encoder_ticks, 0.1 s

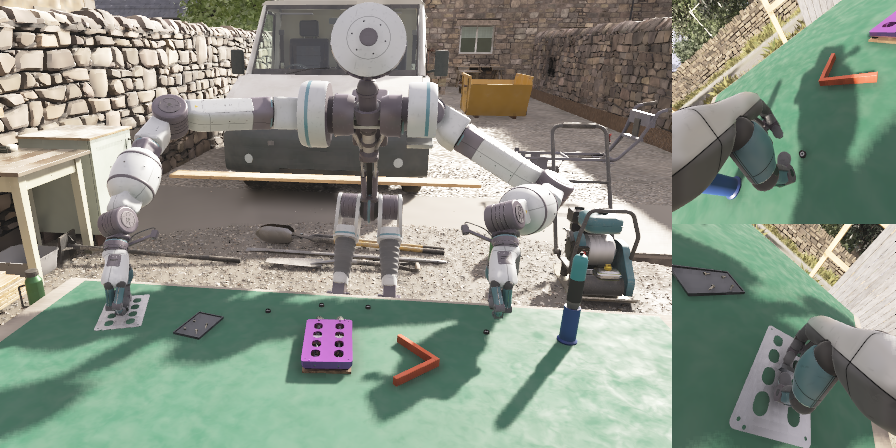R joints -52 111 43 77 130 -16 -34, 756 -617 0, 5 1 -100, 97 24 5, 7, tips 24 39 133, 27 78 135, 8 54 93. L joints 56 59 -34 109 40 -62 38, 735 378 58, 6 0 -100, -100 0 -6, 16, tips 24 -33 133, 26 -83 135, 8 -54 92. Torso joints 422. Base. Camera 1922 126 689, -94 -12 -33, -13 99 0
1454,3314,2540,2926,3529,1863,1659,7,24,39,133,27,78,135,8,54,93,2680,2724,1664,3286,2502,1337,2481,16,24,-33,133,26,-83,135,8,-54,92,422,0,0,2048

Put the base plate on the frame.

1453,3314,2541,2926,3529,1863,1658,5,24,41,133,27,77,135,8,55,93,2680,2724,1664,3286,2502,1337,2481,16,24,-33,133,26,-84,135,8,-54,93,422,0,0,2048
